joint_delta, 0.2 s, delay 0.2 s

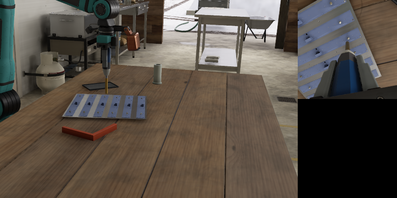R joints 28 2 102 0 76 -13, 600 -288 159, 0 0 -100, 25 97 0, 31. Base. Camera 712 -1942 502, 4 96 -29, 100 -3 3

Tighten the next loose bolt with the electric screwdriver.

R455494515427492565469 B500500500
